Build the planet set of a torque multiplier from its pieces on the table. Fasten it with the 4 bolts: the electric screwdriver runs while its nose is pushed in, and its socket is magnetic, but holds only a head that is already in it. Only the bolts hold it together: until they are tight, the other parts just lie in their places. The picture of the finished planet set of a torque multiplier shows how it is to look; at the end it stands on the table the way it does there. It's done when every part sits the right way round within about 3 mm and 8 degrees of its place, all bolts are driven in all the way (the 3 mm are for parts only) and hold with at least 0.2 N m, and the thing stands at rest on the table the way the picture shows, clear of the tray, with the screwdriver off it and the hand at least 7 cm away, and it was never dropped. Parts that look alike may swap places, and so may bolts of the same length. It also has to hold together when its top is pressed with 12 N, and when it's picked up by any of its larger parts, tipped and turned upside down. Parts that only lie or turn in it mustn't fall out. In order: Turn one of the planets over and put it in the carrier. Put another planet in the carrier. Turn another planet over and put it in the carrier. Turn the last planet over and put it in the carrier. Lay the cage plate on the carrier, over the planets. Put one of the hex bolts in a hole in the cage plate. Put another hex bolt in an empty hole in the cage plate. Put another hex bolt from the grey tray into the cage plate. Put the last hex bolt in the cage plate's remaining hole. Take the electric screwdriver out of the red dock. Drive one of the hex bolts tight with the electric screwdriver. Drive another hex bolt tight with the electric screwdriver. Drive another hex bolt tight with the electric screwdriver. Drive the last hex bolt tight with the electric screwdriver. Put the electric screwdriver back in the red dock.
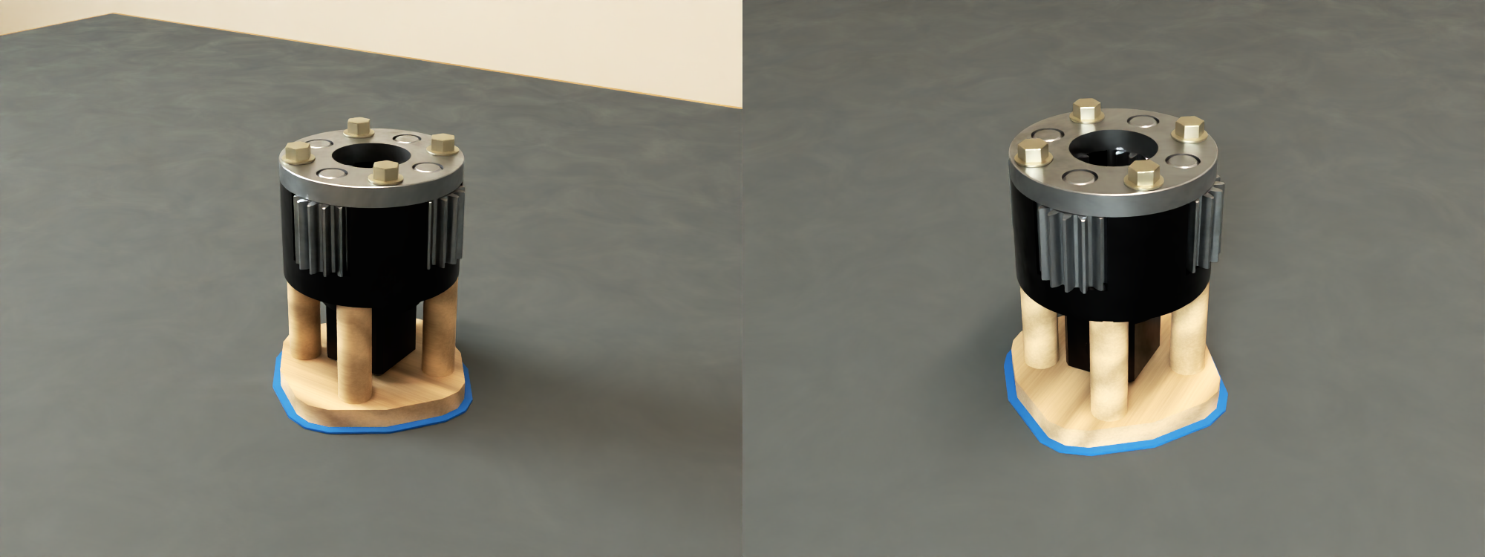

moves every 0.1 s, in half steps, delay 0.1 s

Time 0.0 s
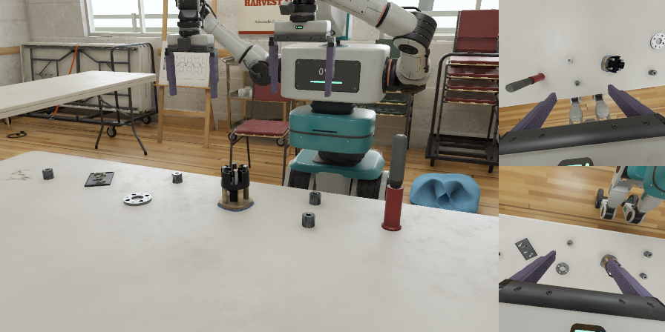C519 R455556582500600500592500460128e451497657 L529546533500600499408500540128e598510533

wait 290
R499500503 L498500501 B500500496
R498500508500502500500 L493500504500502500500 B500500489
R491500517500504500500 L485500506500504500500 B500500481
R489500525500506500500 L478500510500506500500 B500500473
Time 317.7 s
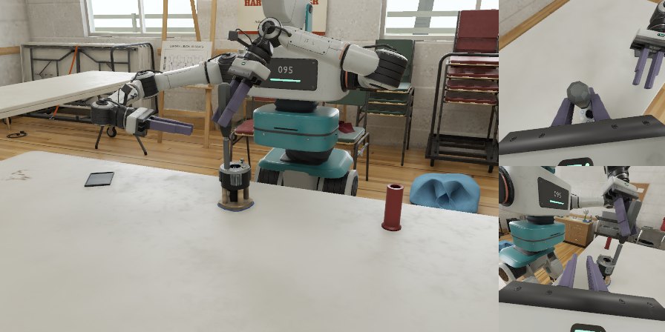C519 R455579571598519494494500400023e405557648 L477564532448581473455500589033e579530523

hold
hold
hold
hold
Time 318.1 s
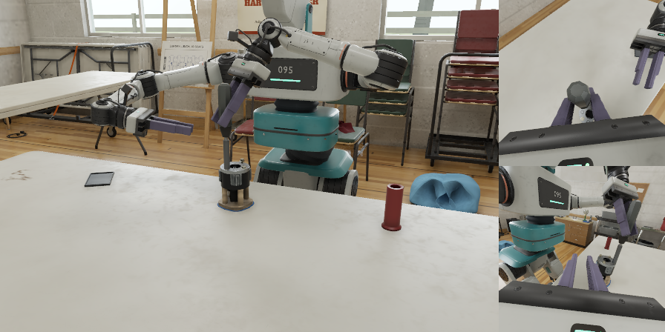C519 R455579571598519494494501400023e405557648 L477565532448581473455501589033e579530523

hold
hold
hold
hold
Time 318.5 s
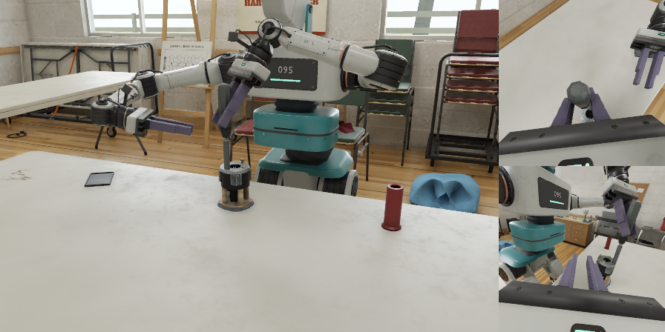C519 R455579571598519494494501400023e405557648 L477565532448581473455500589033e579530523

L500512500
hold
hold
hold
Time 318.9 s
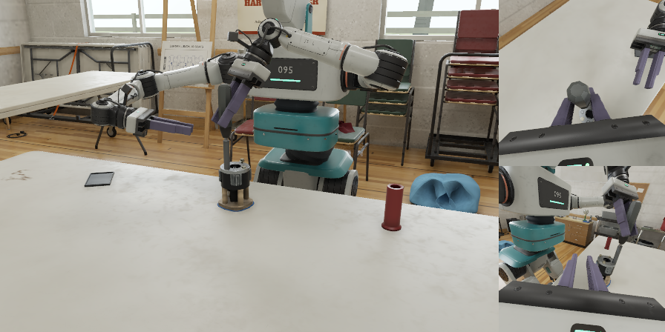C519 R455579571598519494494501400023e405557648 L477565532448581474455500589033e579531523

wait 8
L500510500
L500506500
L500498500
L500488500
L500480500
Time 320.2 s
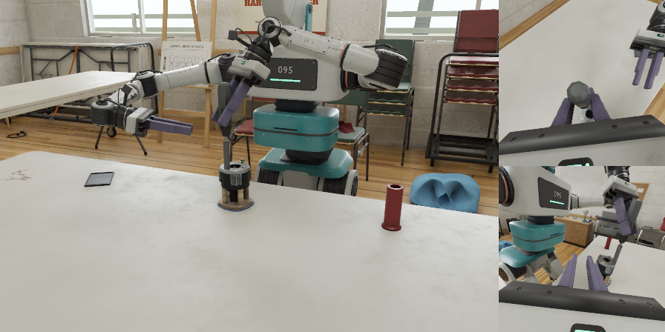C519 R455579571598518494494501400023e405557648 L477564532448581474455500589033e579530523

L503470501e502480503
L509472506
L514482515
L521488527
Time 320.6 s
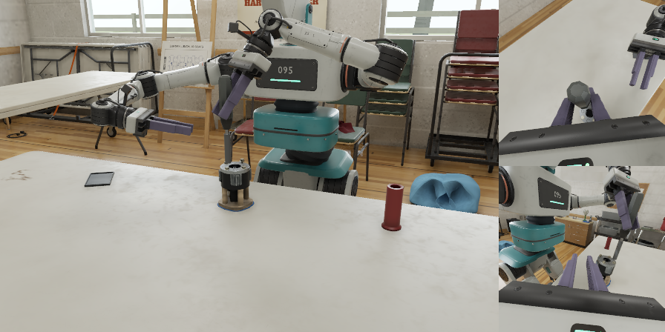C519 R455579571598518494494501400023e405557648 L478559533448582474455500589033e579527524

L530492538
L533498543
L530502538
L522500529
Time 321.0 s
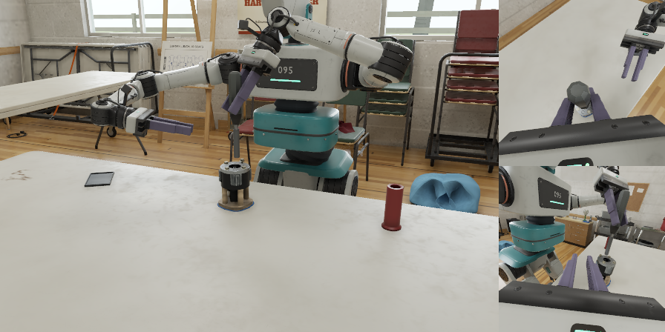C519 R455579571598518494494501400023e405557648 L485558542448581474455500589033e582526524

L515500517
L510502508
hold
hold
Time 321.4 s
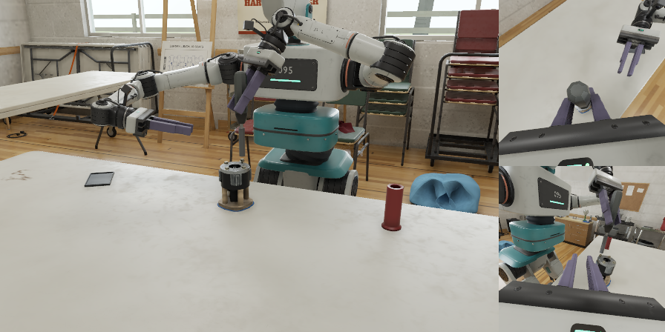C519 R455579571598518494494501400023e405557648 L487559544448581474455500589033e583525524

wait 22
L501500502
L501502502
L501506502501500502500
L501508502
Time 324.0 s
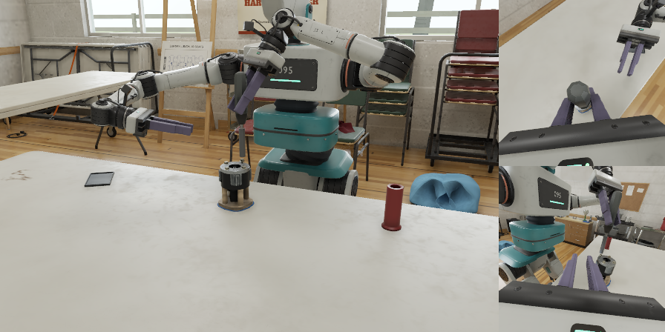C519 R455579571598519494494501400023e405557648 L487559544448582474455500589033e583526524

L501510502
L500510500
L500512500
L500516500
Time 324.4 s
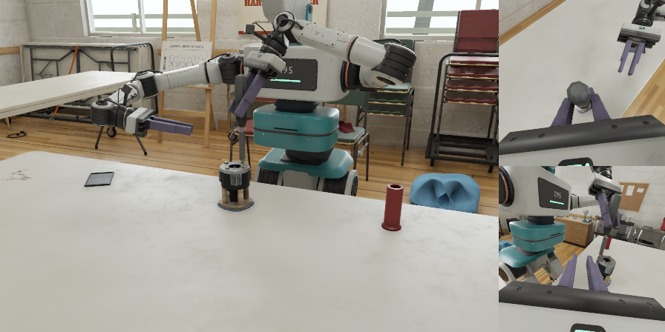C519 R455579571598519494494501400023e405557648 L487561544448581474455500589033e584527523

L500518500
L500520500
L498520501e503504498
L498516501
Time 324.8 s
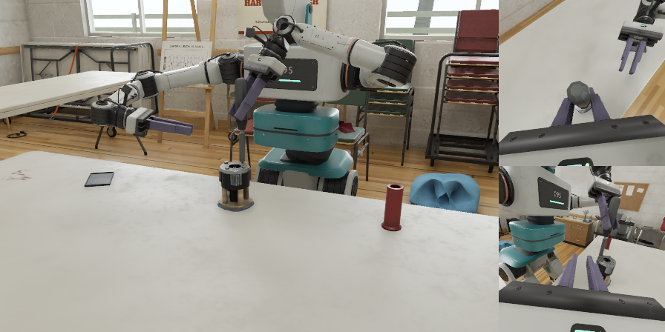C519 R455579571598519494494501400023e405556648 L487563544447581474455500589033e584528523

hold
L500516500
L500516500
hold
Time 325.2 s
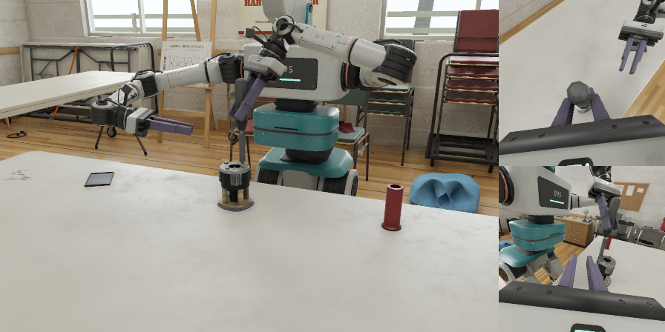C519 R455579571598519494494501400023e405556648 L487563544447581474455500589033e584528523

L498518501
hold
hold
L498518501
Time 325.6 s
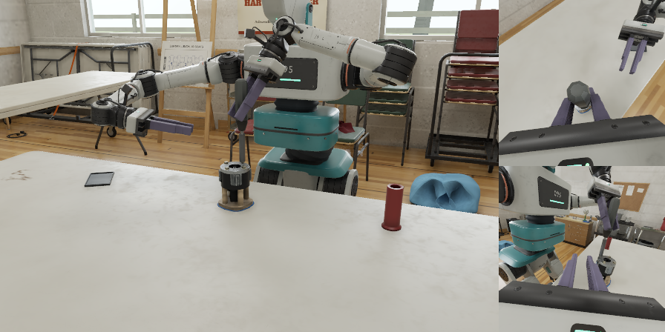C519 R455579571598519494494500400023e405556648 L487564544448581473455500589033e584528523

hold
L498518501
hold
hold
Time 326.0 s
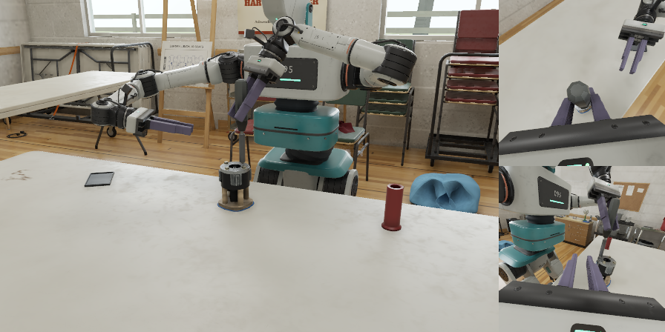C519 R455579571598519494494500400023e405556648 L487564544448581473455500589033e584528523

hold
hold
L500518500
hold
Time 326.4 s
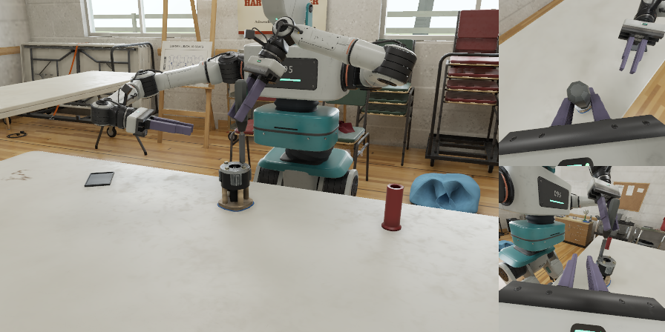C519 R455579571598519494494500400023e405556648 L487564544448581473455500589033e584528523

hold
hold
hold
hold
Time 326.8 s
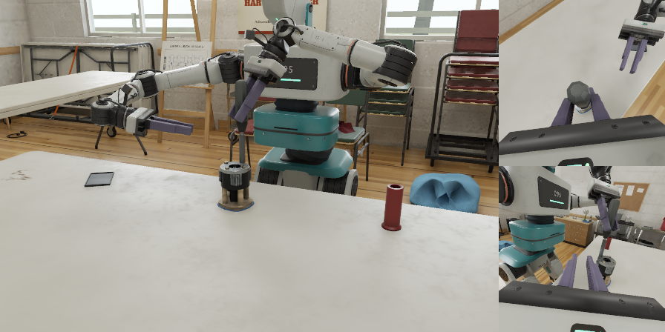C519 R455579571598519494494500400023e405556648 L487564544447581474455500589033e584528523

L498518501
hold
hold
hold
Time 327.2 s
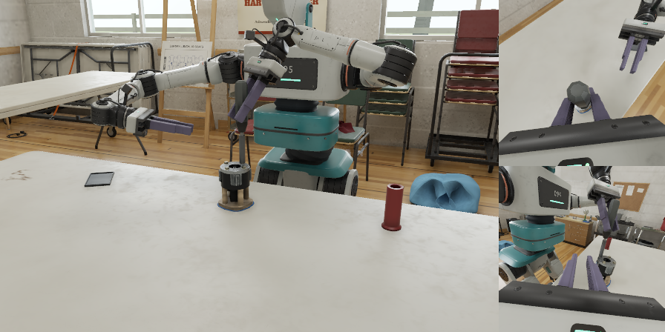C519 R455579571598519494494500400023e405556648 L487565544448581473455500589033e584528523

hold
hold
hold
hold
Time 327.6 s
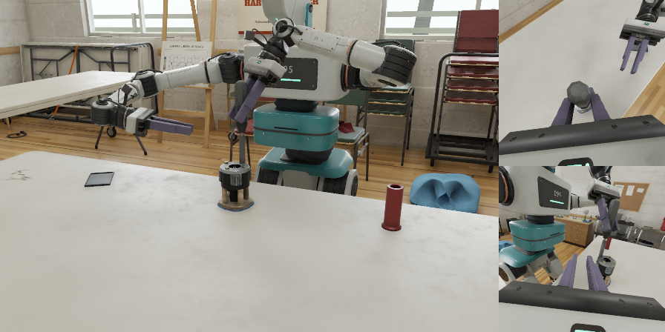C519 R455579571598519494494501400023e405556648 L487565544448581473455500589033e584528523

hold
hold
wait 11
L498514501
L500510500
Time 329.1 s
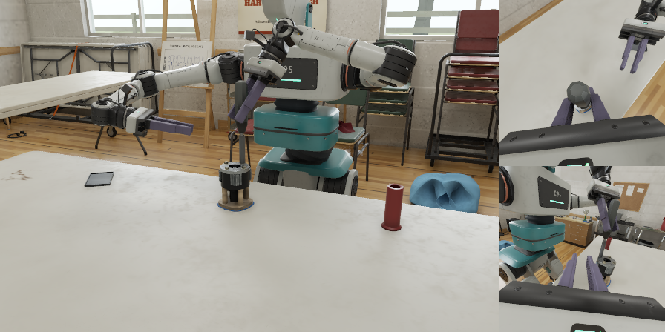C519 R455579571598519494494500400023e405556648 L487565544448581474455500589033e584528523

L500502500
L501492502
L504484500
L516474495
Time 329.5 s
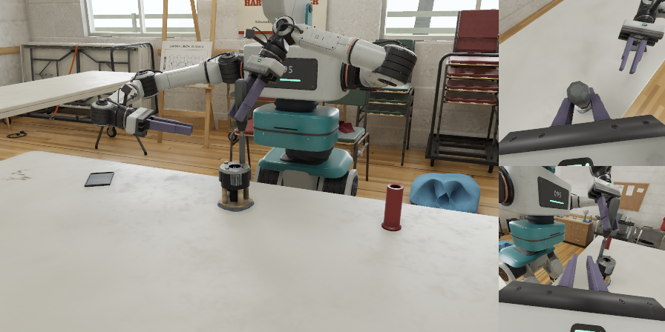C519 R455579571598518494494501400023e405556648 L487564544448581474455500589033e584528523

L535464484
L556472473
L571486464
L585496460
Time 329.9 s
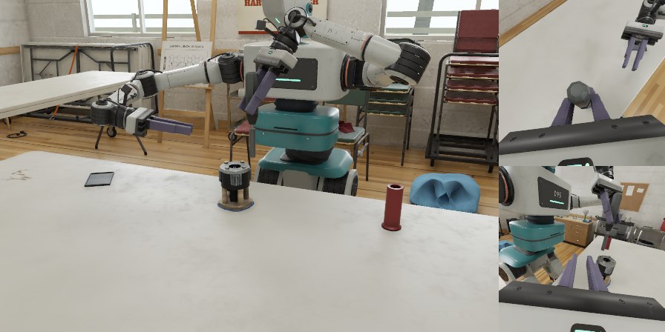C519 R455579571598518494494501400023e405556648 L498558539447581474455500590033e597528523

L592500458
L587500459
L585500460499500498500e599518531
L587500459
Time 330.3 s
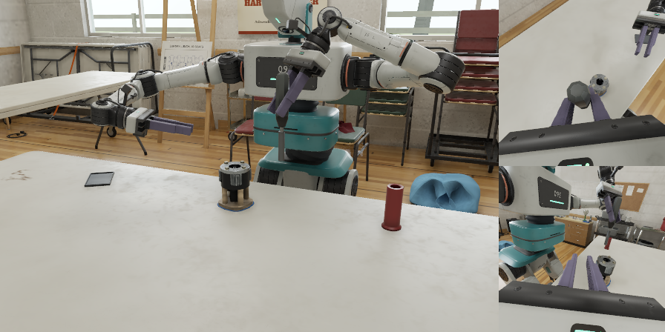C519 R455579571598518494494501400023e405556648 L516558531447581474456500590033e614533526

L592500455
L594502454
L594504454
L591500457e577510565
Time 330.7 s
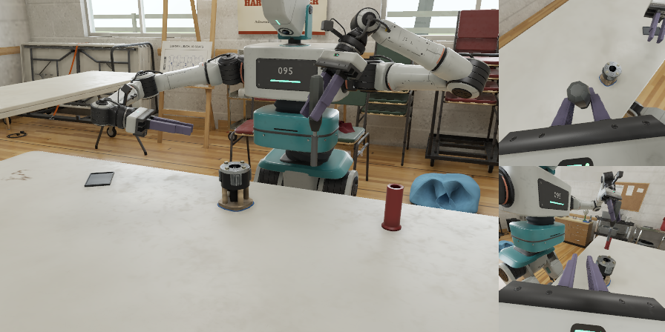C519 R455579571598519494494501400023e405557648 L539559519448581474456500590033e640539540

L589498458
L585498460
L584500461e547504558
L587500461
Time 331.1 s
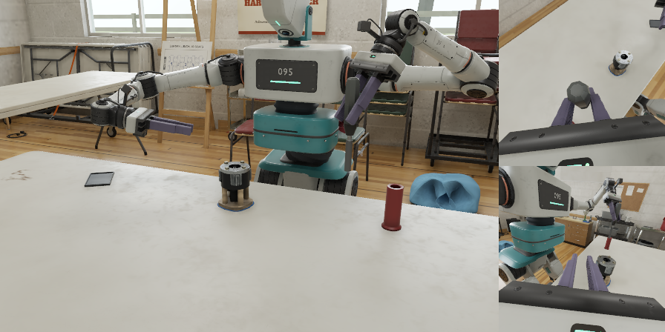C519 R455579571598519494494501400023e405558648 L556559511448581474456500590033e651541550

L588500460
L584506461
L569512467
L548522478e517496532
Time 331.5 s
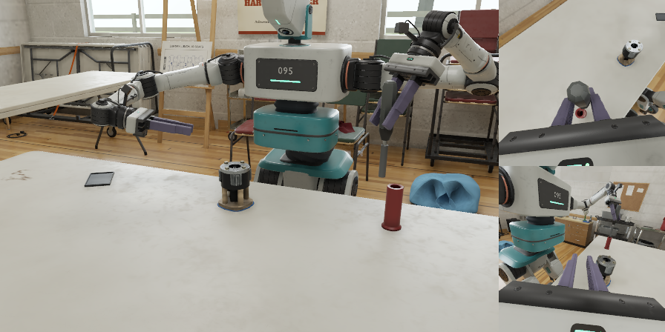C519 R455579571598519494494501400023e405557648 L576561502448581474456500590033e659541564

L527530486
L511534495
L503540501
L500546500
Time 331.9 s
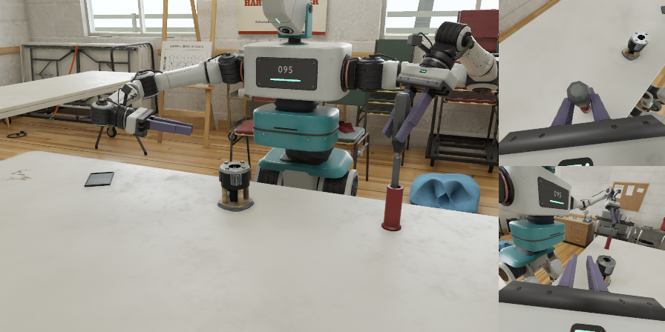C519 R455579571598519494494501400023e405556648 L579568500448582474455500589033e661541568

L500556500
L500562500
L498562501
L501556502
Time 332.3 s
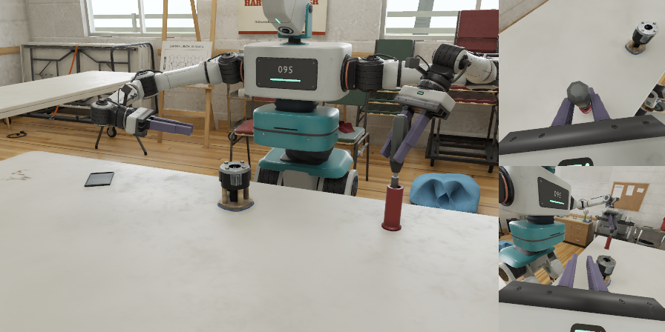C519 R455579571598519494494501400023e405557648 L579581500448582474455500590033e663541572

L501546502
L503532501
L503520501
L503520501
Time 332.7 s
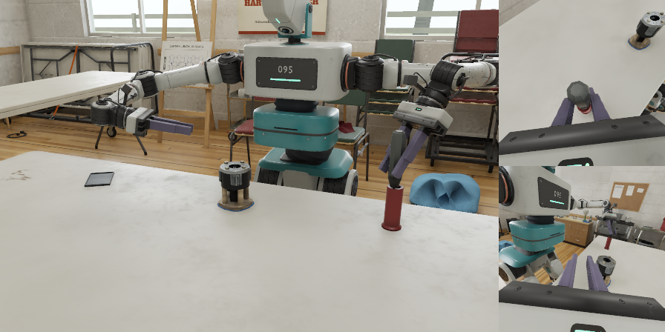C519 R455579572598518494494500400023e405556648 L579588500448581473455501590033e664540574

L501522502
hold
hold
hold
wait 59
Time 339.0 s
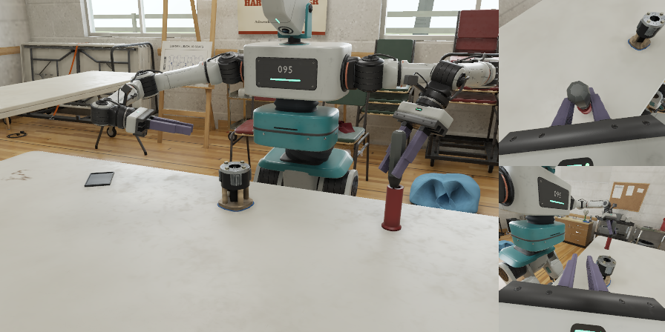C519 R455579572598518494494500400023e405556648 L579588500447581473455501589033e664540574

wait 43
L503520501
L503514501
L503508501
L503504501
L503498501
L503492501
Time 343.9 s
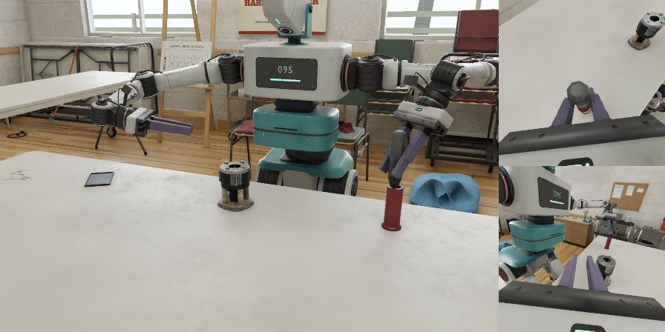C519 R455579571598518494494501400023e405557648 L579588500448581474455500590033e663540574

L502488499
L503490501497500499500
L501496502
L501502502
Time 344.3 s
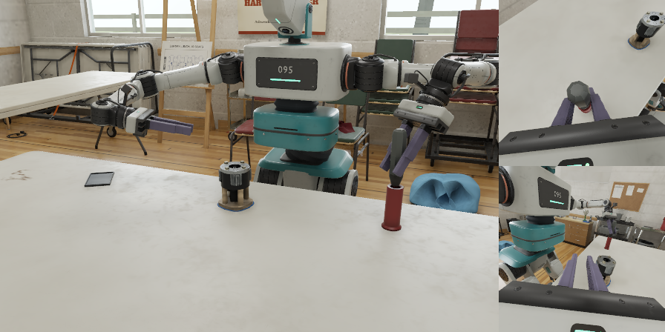C519 R455579571598519494494501400023e405556648 L580587500449582473455501590033e664540574

L501508502
L500510500
L498510501
L498510501
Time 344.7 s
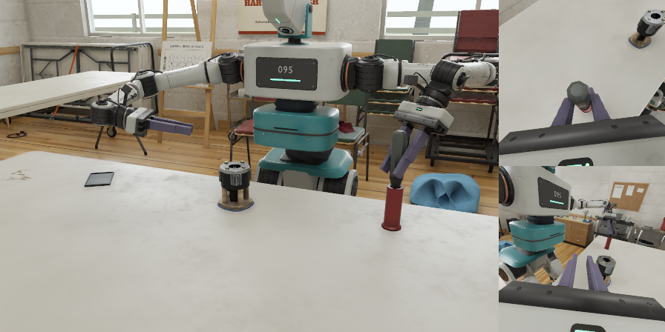C519 R455579571598519494494501400023e405556648 L580589500449581473455502590033e664540574

L501508502
L503504501
L500502500
hold
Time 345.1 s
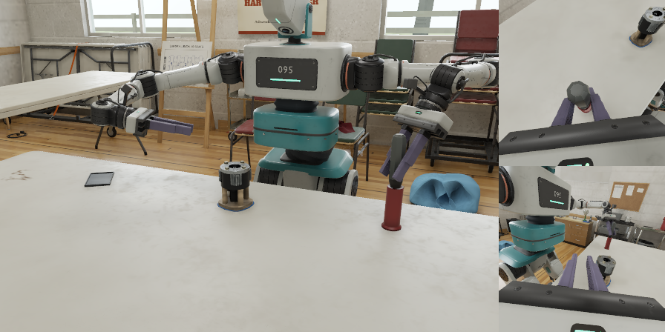C519 R455579571598519494494501400023e405556648 L580591500449581473456502590033e664540574

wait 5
L500500500500500500537
hold
hold
hold
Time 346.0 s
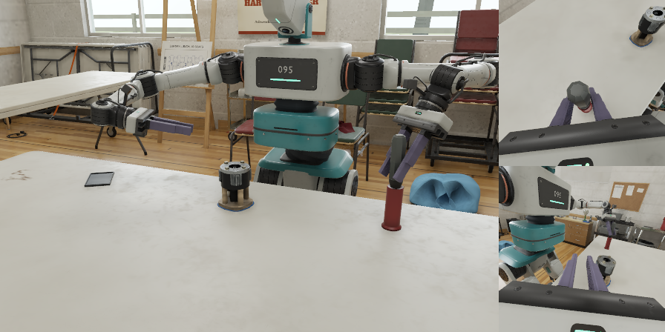C519 R455579571598519494494501400023e405556648 L580591500449581473455502590059e664540574

hold
hold
L501498502
L507492503
L513480506
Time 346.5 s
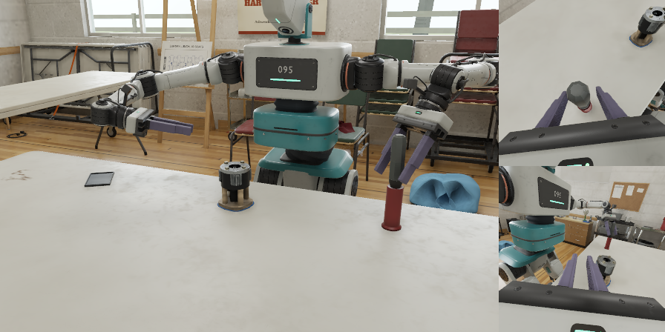C519 R455579571598519494494501400023e405557648 L580590500449582473455502590070e664540574

L520468509
L527458514
L533452515
L534450517
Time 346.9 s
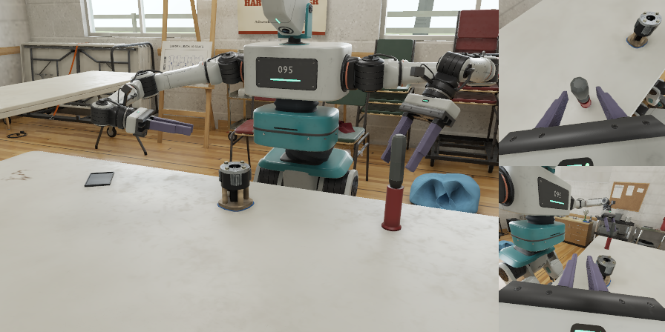C519 R455579571598518494494501400023e405557648 L585583503449581473455502589070e665539578

L531454516
L524460513
L515472510
L510484505
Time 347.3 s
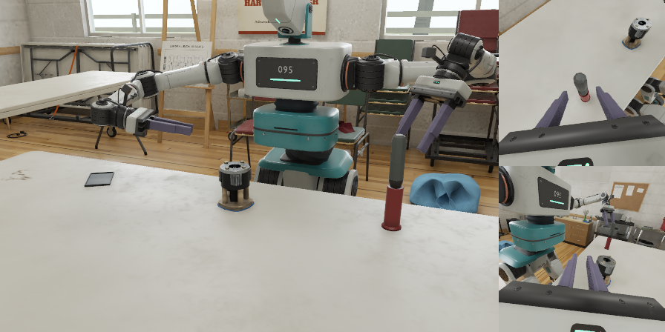C519 R455579571598518494494501400023e405557648 L591573506449581473455502589070e666539583

hold
hold
hold
L500500500
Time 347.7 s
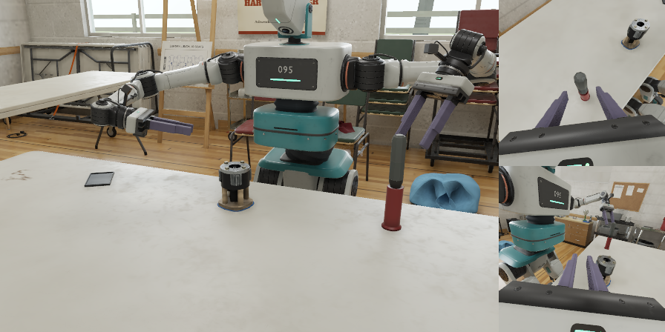C519 R455579571598519494494501400023e405557648 L592572506449582473455502589070e666539584

hold
hold
hold
hold
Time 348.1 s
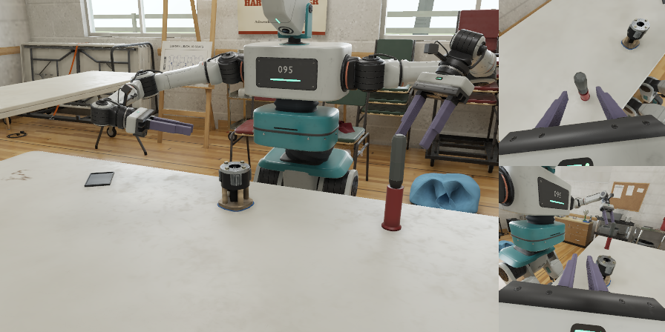C519 R455579571598519494494501400023e405557648 L592572506449582473455502589070e666539584

hold
hold
hold
hold
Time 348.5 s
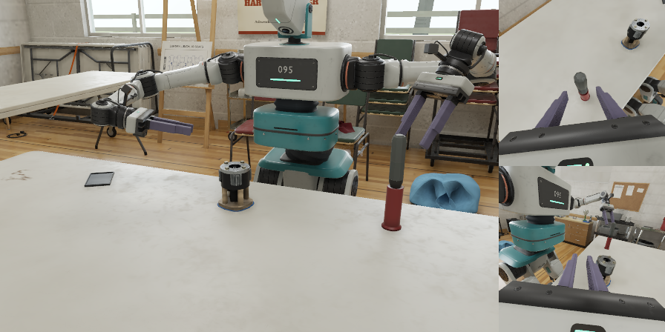C519 R455579571598519494494501400023e405557648 L592572506449582473455502589070e666539584

done
